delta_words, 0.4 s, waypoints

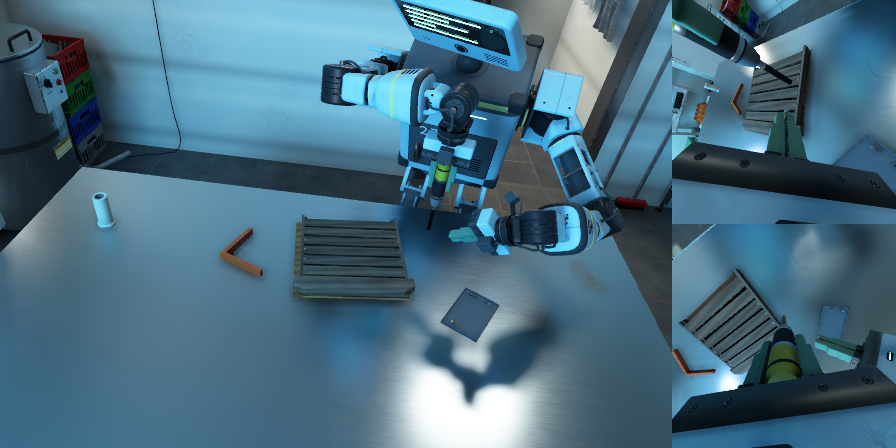R 298 653 992, 0 100 0, 93 0 -36, 32. L 343 747 911, -62 59 52, 67 74 -4, 2. Base. Camera 937, 5 63 78, 100 -7 0

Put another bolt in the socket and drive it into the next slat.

R up 1 close 18 L left 7 up 2 away 41 tipaway 35 ccw 21 tipright 8 open 1 B500500500
